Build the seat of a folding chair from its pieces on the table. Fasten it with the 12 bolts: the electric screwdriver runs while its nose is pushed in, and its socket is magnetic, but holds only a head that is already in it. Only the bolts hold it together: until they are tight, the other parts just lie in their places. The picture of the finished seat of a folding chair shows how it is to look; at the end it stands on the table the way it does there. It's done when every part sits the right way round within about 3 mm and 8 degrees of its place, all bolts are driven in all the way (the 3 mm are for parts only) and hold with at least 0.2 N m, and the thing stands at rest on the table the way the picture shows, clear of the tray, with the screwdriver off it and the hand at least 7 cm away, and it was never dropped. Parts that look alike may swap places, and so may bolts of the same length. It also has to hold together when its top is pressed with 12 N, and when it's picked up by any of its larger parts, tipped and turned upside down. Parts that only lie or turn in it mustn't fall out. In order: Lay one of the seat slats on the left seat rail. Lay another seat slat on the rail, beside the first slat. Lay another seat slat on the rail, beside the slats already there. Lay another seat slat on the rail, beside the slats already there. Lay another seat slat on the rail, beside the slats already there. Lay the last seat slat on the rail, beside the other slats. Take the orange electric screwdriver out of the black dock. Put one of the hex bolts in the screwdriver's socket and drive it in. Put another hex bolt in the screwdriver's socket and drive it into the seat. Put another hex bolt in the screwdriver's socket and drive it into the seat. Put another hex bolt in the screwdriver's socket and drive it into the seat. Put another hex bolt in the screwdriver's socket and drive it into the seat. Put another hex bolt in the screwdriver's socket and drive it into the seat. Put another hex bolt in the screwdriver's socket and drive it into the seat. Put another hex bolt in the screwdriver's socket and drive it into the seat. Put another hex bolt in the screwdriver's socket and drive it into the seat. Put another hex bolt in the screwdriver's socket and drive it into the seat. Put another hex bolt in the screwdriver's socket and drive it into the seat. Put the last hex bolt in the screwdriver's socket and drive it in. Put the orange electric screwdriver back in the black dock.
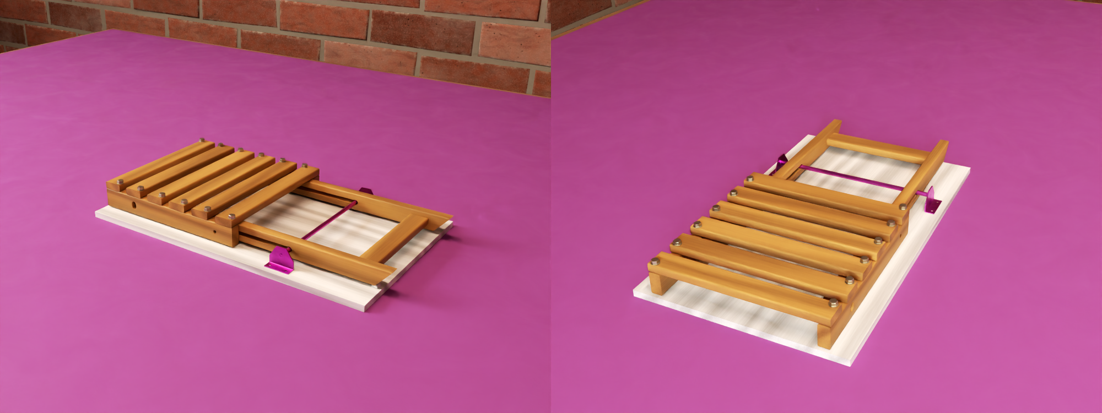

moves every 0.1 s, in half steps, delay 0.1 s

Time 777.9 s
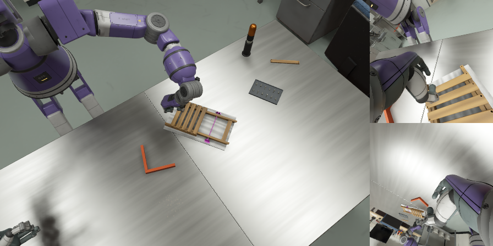C563 R377715268583500556500600500016t518525606i517568608m506544574r490541566e303700309 L478757393503599484597493477016t517475606i517432608m507456574r490460566e465686451

L452482450445474534500
L449478446445470534500
L448472443447468533500
L446466441449464531500
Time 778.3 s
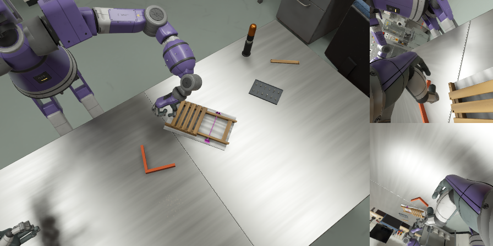C563 R377715268583500556500600500016t518525606i517568608m506544574r490541566e303700308 L466751380488583445599514499016t517475606i517432608m507456574r490460566e463685458

L446458441453458532500
L444454439459454533500
L444452439465450532500
L448452439472446531500
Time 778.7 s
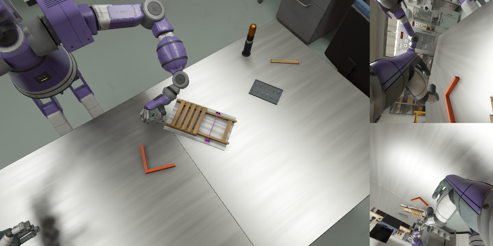C563 R377715268583500556500600500016t518525606i517568608m506544574r490541566e303700309 L456742368493565424591535521016t517475606i517432608m507456574r490460566e460682465

L456454441482442531500
L463458440492440531500
L470466443502442531500
L474474446510444532500
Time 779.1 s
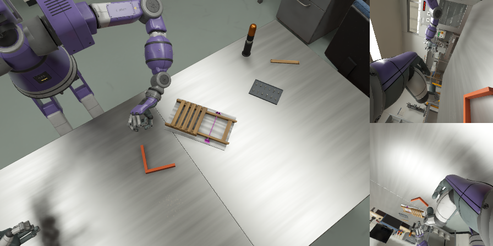C563 R377715268583500556500600500016t518525606i517568608m506544574r490541566e303700308 L448733354514562423562555555016t517475606i517431608m507456574r490460566e457683470

L477482451520446532500
L480492454531448532500
L484504458537456531500e489568461
L483514462542462535500
